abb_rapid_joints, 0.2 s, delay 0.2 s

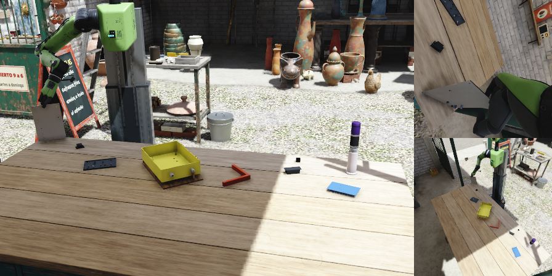R joints -38 54 137 -79 31, 284 -380 954, -14 -50 -85, 99 -3 -14, 22, tips 17 21 106, 17 73 107, 6 43 74, -10 40 66. Torso joints 821. Base. Camera 2460 430 1590, -93 2 -37, 3 100 -3
MoveAbsJ [-37.8,53.7,137.1,-78.6,31.4], vmax, fine, tool0;
g_MoveTo 21.6;
Set_thumb [16.8,21.3,106.3];
Set_index [16.7,72.6,107.3];
Set_middle [6.4,43.3,73.9];
Set_ring [-9.9,40.1,66.3];
Set_torso [820.8];
Set_base [0.0,0.0,0.0];

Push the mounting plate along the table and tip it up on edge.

MoveAbsJ [-40.4,56.7,137.6,-76.6,35.0], vmax, fine, tool0;
g_MoveTo 21.3;
Set_thumb [16.4,21.7,106.6];
Set_index [16.7,72.7,107.1];
Set_middle [6.4,43.4,73.6];
Set_ring [-9.9,40.1,66.4];
